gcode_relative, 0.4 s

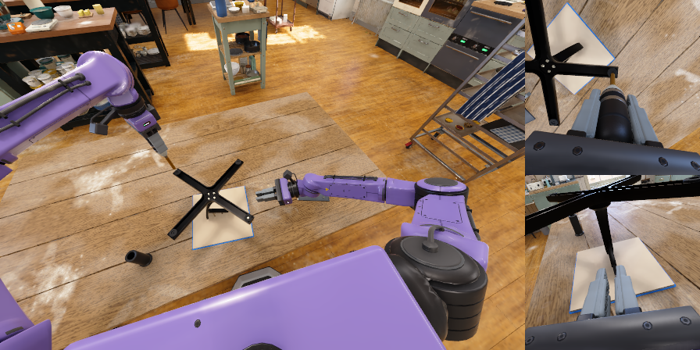R 429 -93 127, 17 94 -28, 98 -18 0, 13. L 573 192 355, 0 0 -100, 82 57 0, 34. Base. Camera 119 -19 753, 54 -15 -83, -27 -96 0

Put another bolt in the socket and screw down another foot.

T2 G91 G1 X0.5 Y-0.2 Z-10.9 A0.0 B0.0 C0.0 S0.2
